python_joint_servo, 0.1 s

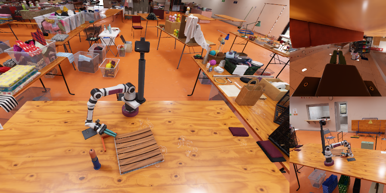R joints 10 72 91 22 113 -18, 317 155 68, -34 93 -11, -94 -34 7, 6. Camera 667 728 979, -61 -50 -62, -66 75 5
arm.servo_j([0.179, 1.259, 1.582, 0.384, 1.966, -0.317])
arm.gripper.move(0.006)

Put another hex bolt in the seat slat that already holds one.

arm.servo_j([0.179, 1.264, 1.574, 0.383, 1.969, -0.315])
arm.gripper.move(0.000)
